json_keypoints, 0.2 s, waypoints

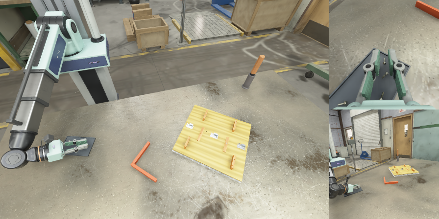R 622 55 32, -23 90 -38, 97 25 0, 15. Base. Camera 1030 342 670, -61 16 -77, 26 96 -1
{"arm": {"points": [650.1, -52.9, 77.7, 605.3, 50.4, 32.5, 639.6, 59.2, 32.5]}, "base": [0.0, 0.0, 0.000]}

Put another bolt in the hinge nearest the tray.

{"arm": {"points": [653.3, -53.0, 70.9, 608.1, 49.5, 25.0, 638.3, 58.2, 25.4]}, "base": [0.1, -0.4, 0.000]}
